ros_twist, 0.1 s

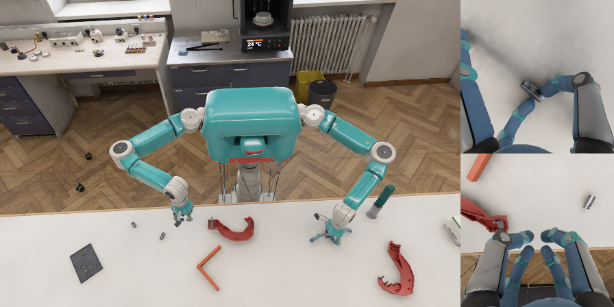R 401 -298 909, 0 0 -100, -73 -69 0, 18, tips 0 -15 123, 15 0 123, 0 16 124, -15 0 123. L 440 344 761, 0 -1 -100, -98 -22 0, 15, tips 0 15 108, 94 0 110, 0 -14 107, -94 0 110. Base. Camera 962 -74 1930, -67 -2 -74, 1 100 -4

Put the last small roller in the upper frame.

right_twist: {linear: {x: 0.000, y: 0.000, z: 0.000}, angular: {x: 0.00, y: 0.00, z: 0.00}}
right_gripper: {position: 0.018}
right_thumb: {thumb_x: 0.000, thumb_y: 0.000, thumb_z: 0.000}
right_index: {index_x: 0.000, index_y: 0.000, index_z: 0.000}
right_middle: {middle_x: 0.000, middle_y: 0.000, middle_z: 0.000}
right_ring: {ring_x: 0.000, ring_y: 0.000, ring_z: 0.000}
left_twist: {linear: {x: 0.000, y: 0.002, z: -0.010}, angular: {x: 0.00, y: 0.00, z: 0.00}}
left_gripper: {position: 0.022}
left_thumb: {thumb_x: 0.000, thumb_y: 0.062, thumb_z: 0.042}
left_index: {index_x: 0.029, index_y: 0.000, index_z: -0.021}
left_middle: {middle_x: 0.000, middle_y: -0.086, middle_z: 0.064}
left_ring: {ring_x: -0.019, ring_y: 0.000, ring_z: -0.016}
cmd_vel: {linear: {x: 0.000, y: 0.000}, angular: {z: 0.00}}
